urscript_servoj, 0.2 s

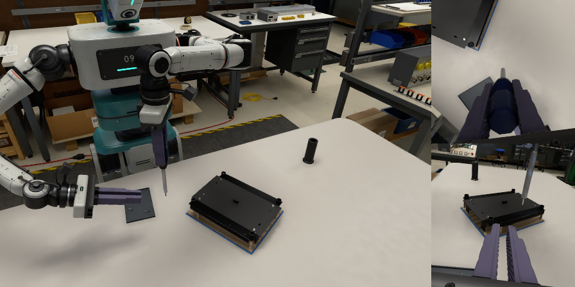R joints 37 61 -67 101 -31 38 -100, 424 -90 150, 16 95 -27, 99 -17 0, 11. L joints 101 7 -85 77 -81 98 -49, 469 -14 307, 0 -1 -100, 87 -50 1, 29. Torso joints 392. Base. Camera 1091 -165 782, -74 37 -57, 43 90 2
servoj([0.6484, 1.0625, -1.1758, 1.7709, -0.5423, 0.6564, -1.7517]) # right
rq_move(232) # right
servoj([1.7605, 0.1293, -1.4797, 1.3494, -1.4098, 1.7176, -0.8528]) # left
rq_move(198) # left
set_torso([0.392])
set_base([0.000, 0.000, 0.0000])

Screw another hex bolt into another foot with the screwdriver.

servoj([0.8142, 1.1101, -1.3341, 1.8674, -0.7651, 0.5725, -1.4901]) # right
rq_move(212) # right
servoj([1.7331, 0.2105, -1.4983, 1.3294, -1.4407, 1.7069, -0.9596]) # left
rq_move(255) # left
set_base([0.000, 0.000, 0.0001])
